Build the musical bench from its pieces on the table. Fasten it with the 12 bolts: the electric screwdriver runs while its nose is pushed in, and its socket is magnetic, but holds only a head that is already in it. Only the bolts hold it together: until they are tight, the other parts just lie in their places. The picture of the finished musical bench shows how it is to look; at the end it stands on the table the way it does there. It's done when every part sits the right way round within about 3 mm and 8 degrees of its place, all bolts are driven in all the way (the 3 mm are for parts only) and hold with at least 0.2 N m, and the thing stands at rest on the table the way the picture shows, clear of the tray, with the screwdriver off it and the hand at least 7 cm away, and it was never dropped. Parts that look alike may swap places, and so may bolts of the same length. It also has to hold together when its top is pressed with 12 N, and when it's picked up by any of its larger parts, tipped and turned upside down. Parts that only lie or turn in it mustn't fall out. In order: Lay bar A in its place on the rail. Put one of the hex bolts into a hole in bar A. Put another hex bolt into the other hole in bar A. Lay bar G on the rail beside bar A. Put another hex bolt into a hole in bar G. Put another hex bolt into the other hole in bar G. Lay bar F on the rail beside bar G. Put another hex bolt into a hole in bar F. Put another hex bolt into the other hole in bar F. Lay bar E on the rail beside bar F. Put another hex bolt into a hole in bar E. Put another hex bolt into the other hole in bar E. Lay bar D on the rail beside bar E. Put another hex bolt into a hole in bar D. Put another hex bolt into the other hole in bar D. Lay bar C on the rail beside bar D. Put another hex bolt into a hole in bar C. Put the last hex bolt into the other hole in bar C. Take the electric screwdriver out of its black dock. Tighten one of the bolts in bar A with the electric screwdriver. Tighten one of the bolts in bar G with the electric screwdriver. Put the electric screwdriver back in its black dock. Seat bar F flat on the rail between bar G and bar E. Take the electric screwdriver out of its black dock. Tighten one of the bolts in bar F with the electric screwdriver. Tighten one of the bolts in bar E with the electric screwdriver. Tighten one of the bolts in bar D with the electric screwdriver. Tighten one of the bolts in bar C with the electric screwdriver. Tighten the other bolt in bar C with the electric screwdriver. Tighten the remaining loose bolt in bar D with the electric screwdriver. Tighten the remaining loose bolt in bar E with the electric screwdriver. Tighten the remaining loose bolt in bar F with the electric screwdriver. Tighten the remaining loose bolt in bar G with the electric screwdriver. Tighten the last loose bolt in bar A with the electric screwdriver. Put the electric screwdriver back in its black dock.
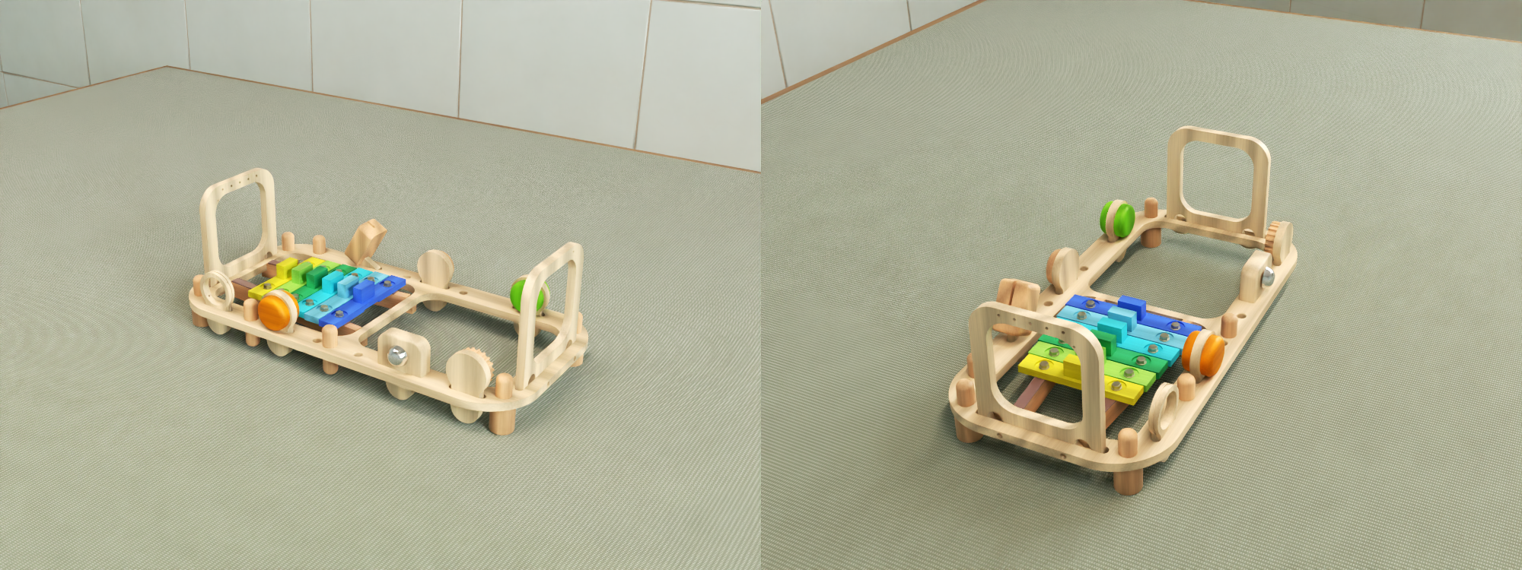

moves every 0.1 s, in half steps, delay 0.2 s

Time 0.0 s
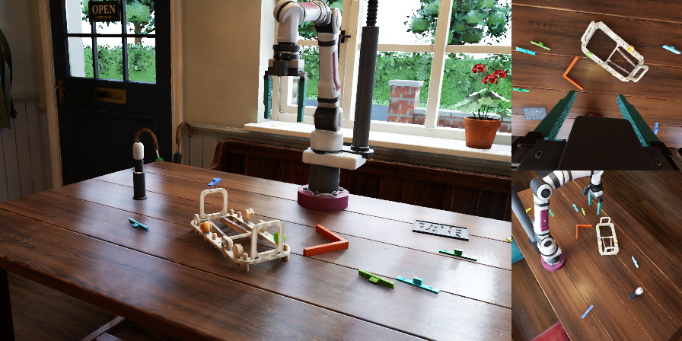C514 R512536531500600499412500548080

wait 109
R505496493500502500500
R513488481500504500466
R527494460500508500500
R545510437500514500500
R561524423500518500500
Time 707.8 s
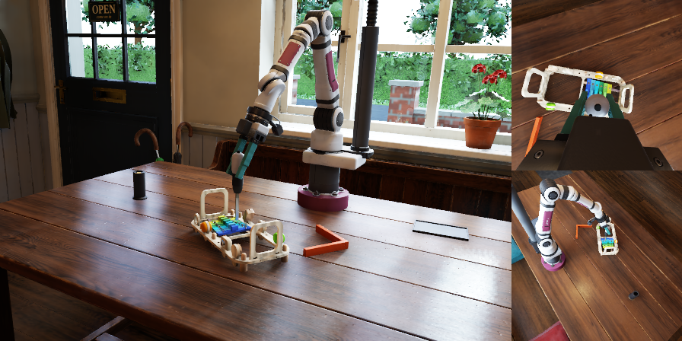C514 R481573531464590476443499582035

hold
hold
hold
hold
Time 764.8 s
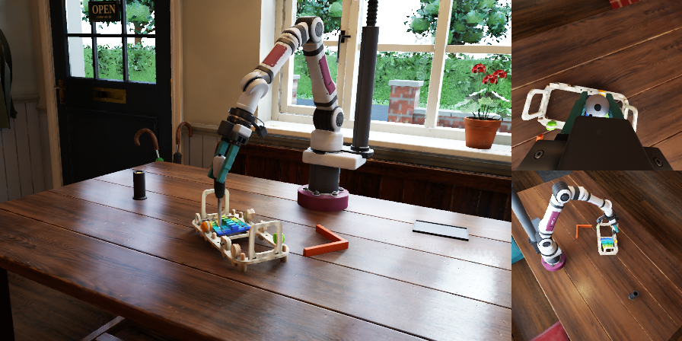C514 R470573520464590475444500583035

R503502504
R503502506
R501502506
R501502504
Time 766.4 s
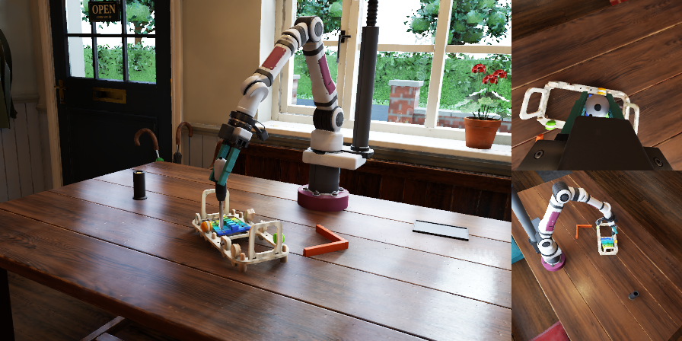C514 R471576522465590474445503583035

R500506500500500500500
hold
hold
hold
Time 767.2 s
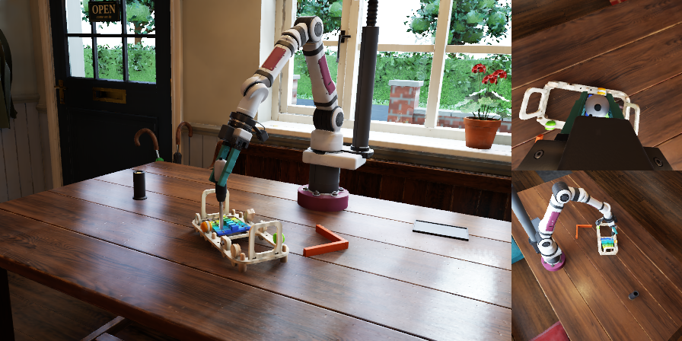C514 R471576522465590474445503583035

hold
hold
R500504498
hold
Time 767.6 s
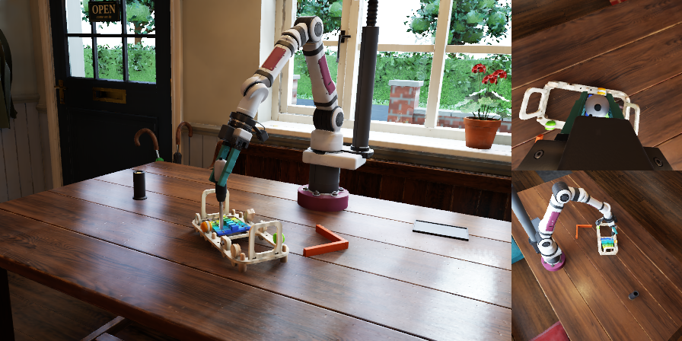C514 R471576522465590474445503583035

hold
R502506500
hold
R500506500
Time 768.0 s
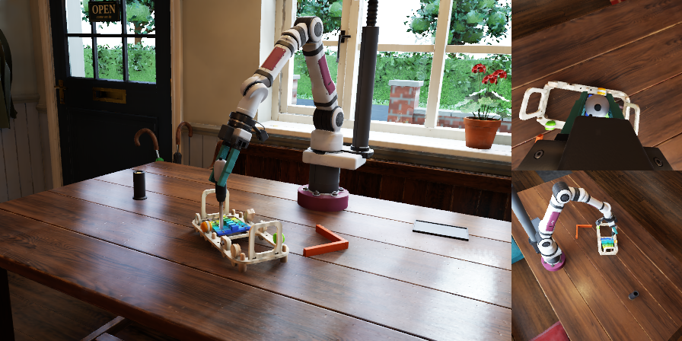C514 R471576522465590474445502583035

hold
hold
hold
R500506500
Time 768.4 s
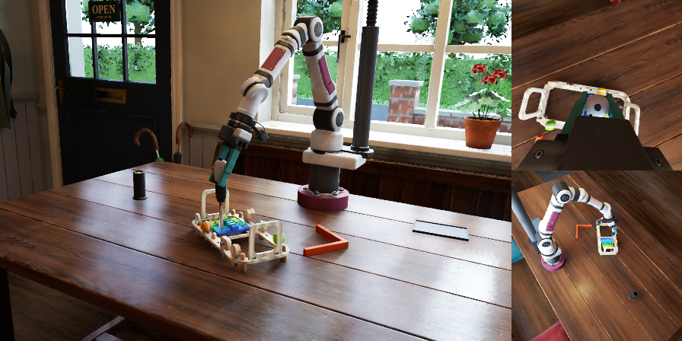C514 R471576522465590474445502583035

hold
R500506500
hold
hold
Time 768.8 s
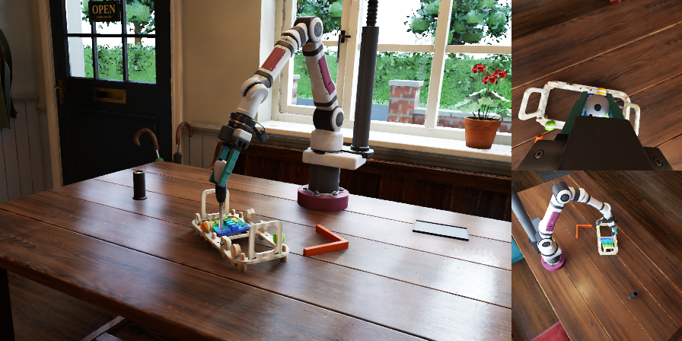C514 R471577522465590474445503583035

hold
hold
hold
hold
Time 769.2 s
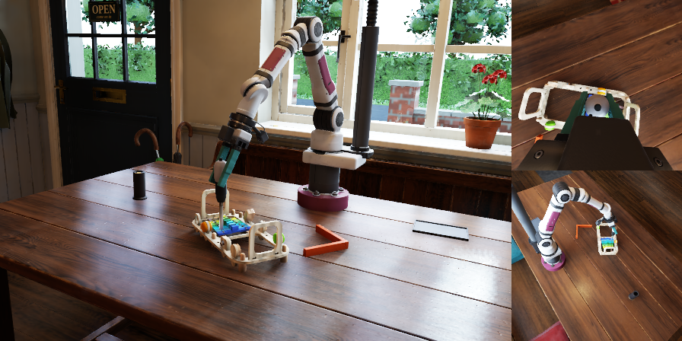C514 R471577522465590474445503583035

hold
hold
hold
R500506500
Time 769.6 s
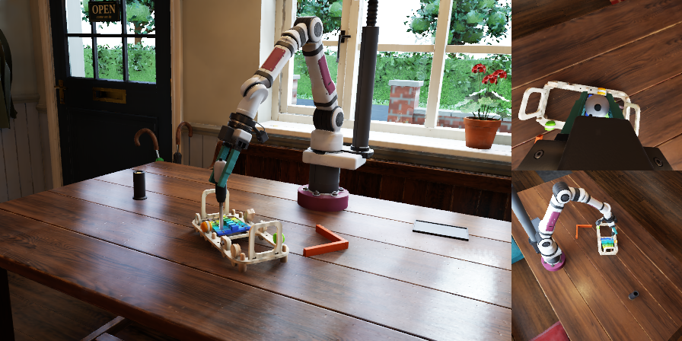C514 R471577522465590474445503583035

R500508500
hold
hold
hold
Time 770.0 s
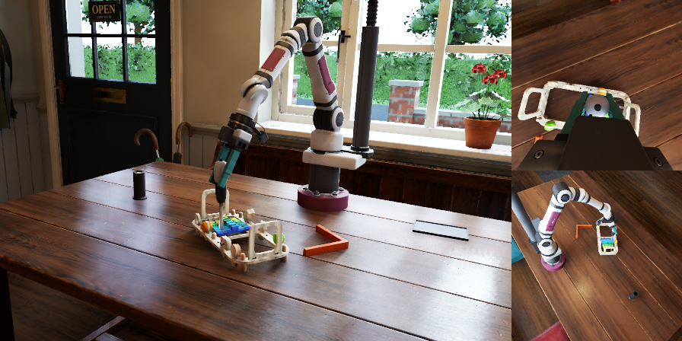C514 R471577522465590474445503583035

R500508500
hold
hold
hold
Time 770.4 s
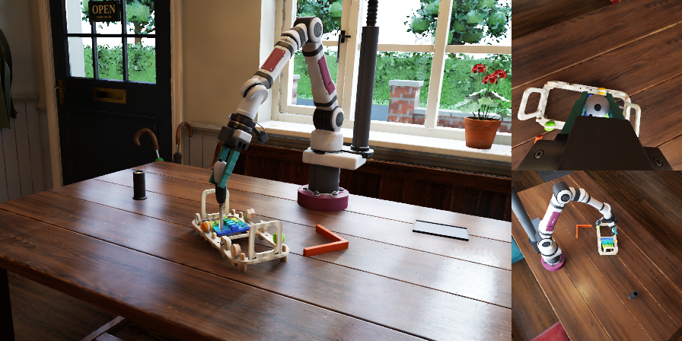C514 R471577522465590474445503583035

hold
R500508500
hold
hold
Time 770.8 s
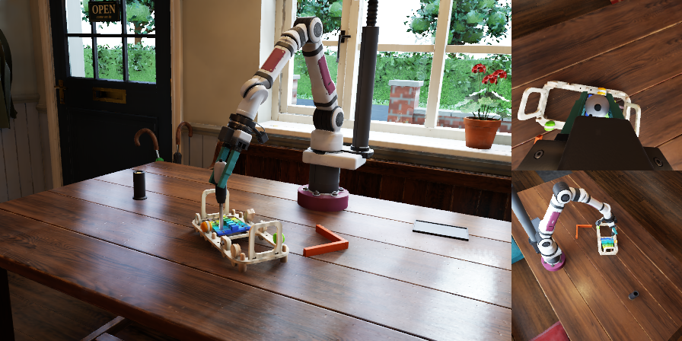C514 R471577522465590474445503583035

hold
hold
hold
hold
